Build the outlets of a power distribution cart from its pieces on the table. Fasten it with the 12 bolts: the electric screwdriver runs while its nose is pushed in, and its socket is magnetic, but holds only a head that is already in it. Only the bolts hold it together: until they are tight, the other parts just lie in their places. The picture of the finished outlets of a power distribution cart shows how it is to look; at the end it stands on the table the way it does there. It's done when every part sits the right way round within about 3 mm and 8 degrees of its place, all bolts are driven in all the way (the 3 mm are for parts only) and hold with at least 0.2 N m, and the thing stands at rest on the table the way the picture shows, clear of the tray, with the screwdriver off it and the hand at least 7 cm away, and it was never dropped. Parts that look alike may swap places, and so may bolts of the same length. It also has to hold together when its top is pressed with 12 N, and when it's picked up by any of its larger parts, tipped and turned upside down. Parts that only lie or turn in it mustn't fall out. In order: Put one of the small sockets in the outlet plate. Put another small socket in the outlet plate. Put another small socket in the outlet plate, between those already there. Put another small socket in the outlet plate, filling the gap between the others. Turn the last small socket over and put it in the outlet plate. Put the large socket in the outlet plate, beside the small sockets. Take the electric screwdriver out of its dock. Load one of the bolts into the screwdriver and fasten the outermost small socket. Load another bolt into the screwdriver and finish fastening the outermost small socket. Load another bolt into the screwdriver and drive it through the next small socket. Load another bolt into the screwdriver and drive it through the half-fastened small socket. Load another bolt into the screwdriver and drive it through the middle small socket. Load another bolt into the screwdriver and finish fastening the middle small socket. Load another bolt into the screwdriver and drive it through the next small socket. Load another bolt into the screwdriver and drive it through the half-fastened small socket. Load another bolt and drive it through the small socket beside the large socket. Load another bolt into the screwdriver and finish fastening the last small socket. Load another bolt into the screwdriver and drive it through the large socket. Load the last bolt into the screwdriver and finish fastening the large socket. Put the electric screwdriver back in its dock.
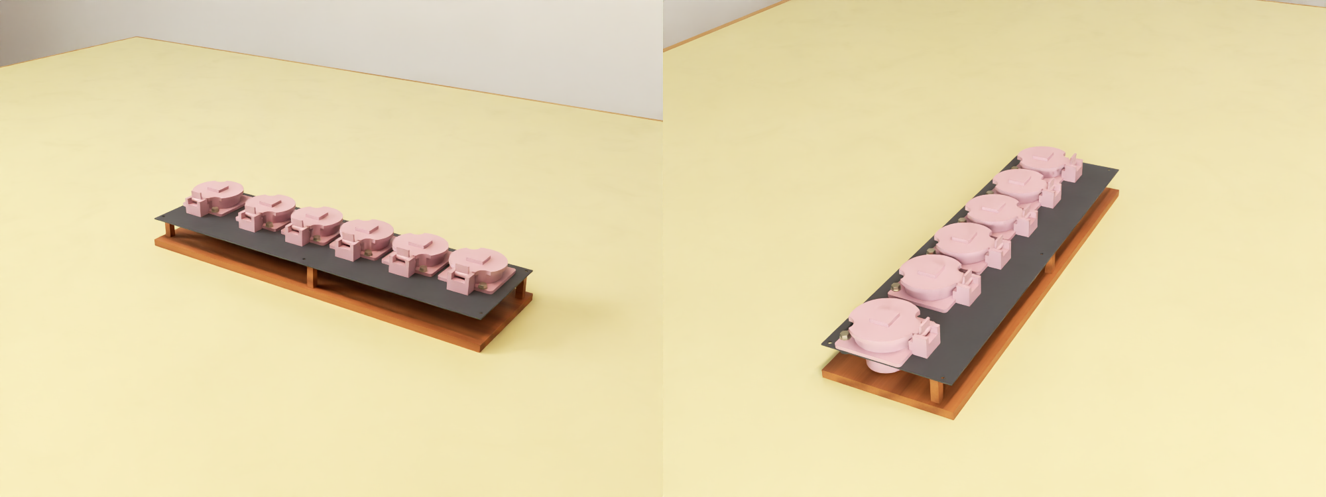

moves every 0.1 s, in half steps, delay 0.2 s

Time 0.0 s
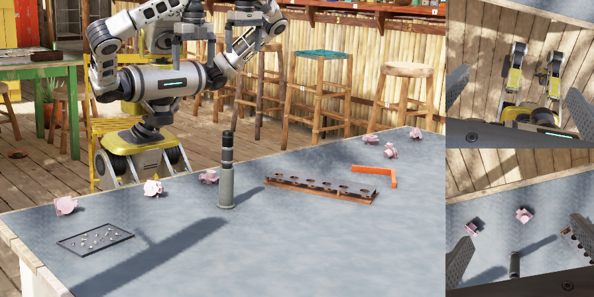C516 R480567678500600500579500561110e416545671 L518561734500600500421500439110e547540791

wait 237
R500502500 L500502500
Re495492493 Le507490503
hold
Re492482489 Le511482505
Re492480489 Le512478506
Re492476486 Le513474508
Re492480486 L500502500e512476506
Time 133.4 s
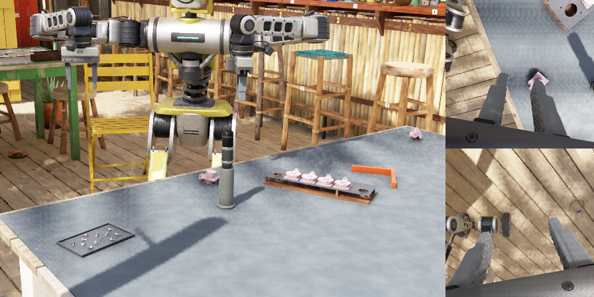C516 R391589702500600500401500486064e348547758 L515589678501600501512500401027e574540719

R530500476500492500500 L534500513500492500500
R523500481498492501500 L528502512500492500500
R512500489 L516500508
R505500497
R502500499 L500500500
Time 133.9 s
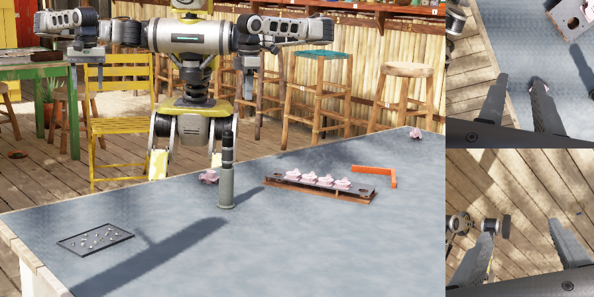C516 R397589700500600500402500482064e351545755 L521589682500600500517500401027e579542724

hold
hold
R500500500 L501500502
hold
L500500500
hold
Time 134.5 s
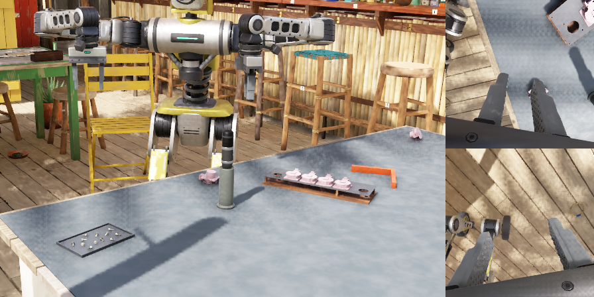C516 R397589699500600499402500481064e351545754 L521589683501600500517500402027e579542724

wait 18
L497502500
L493506497498502497500
L484516492497506492535
L472532485496512483500
L458548476494516477500
L445558468492520471500
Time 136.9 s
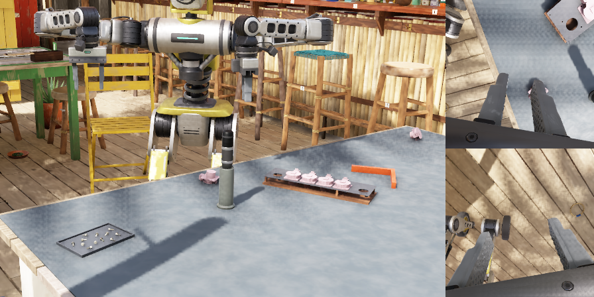C516 R397589700500600499402500481064e351545754 L519592682505600499514498401042e578542722

L438566465491522467500
L437568466493524466500
L438566465495524465500
L437564464496522463500
L436562462496522463500
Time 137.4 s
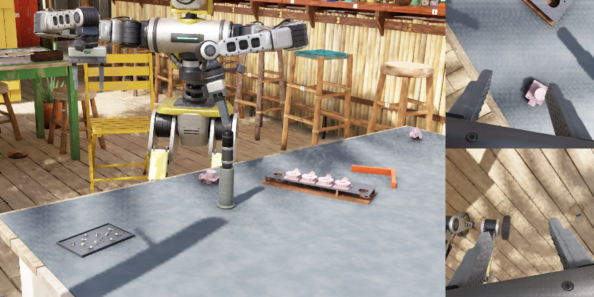C516 R397589699500600499402500481064e352545754 L504608673532594489493491401062e555544707

L439562462498522462500
L443564465499520464500
L451562466500518468500
L466556470500514476500
L489544478500508483500
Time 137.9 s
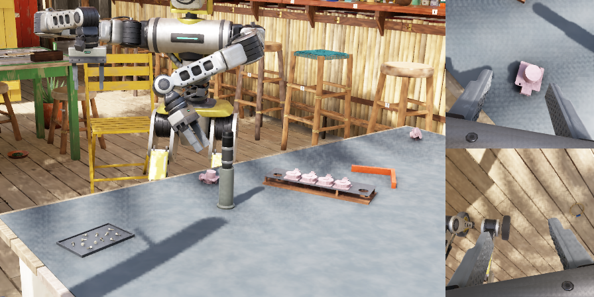C516 R397589699500600499402500481064e352545754 L487626664559578479471496404062e520555701

L504532485500504490500
L509520491
L507510495
hold
hold
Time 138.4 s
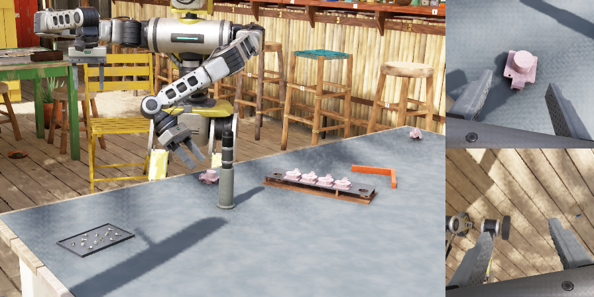C516 R397589699500600499402500481064e352545754 L485635659566571476466500406062e505565705

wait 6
L502502499
L503504498500502500500
L509510496
L515516494500502500500
L519522492500502500500
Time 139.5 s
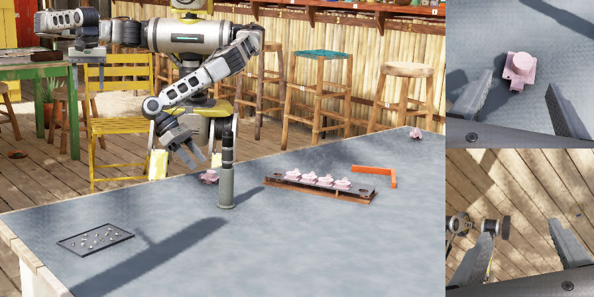C516 R397589700500600499402500481064e351545755 L486635659566571475465500406062e506565705

L523524491
L525522490
L522522489500502500500
L517518493
L509512496
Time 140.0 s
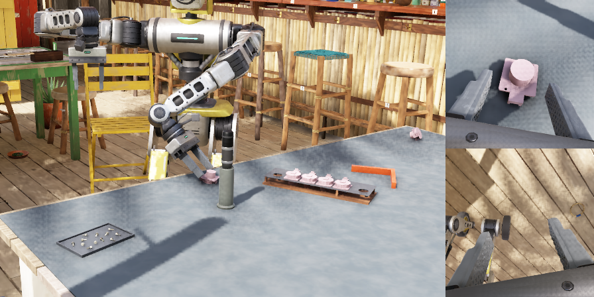C516 R397589699500600499402500481064e351545755 L491641657566571474464500407062e509568704

L504504499
L500502500
hold
L500500500
L500500500500500500460
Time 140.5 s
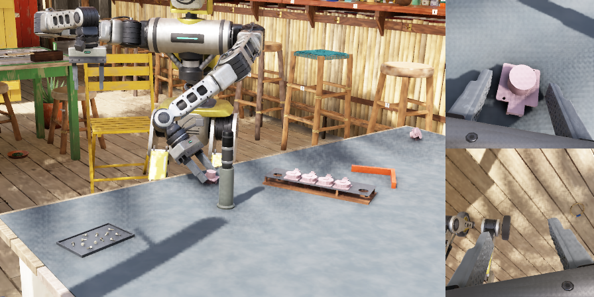C516 R397589700500600499402500481064e351545755 L494644656566571474463500407062e510569704

L500498500500500500460
L500500500500500500460
L500500500500500500490
L500500500500500500490
L500500500500500500490
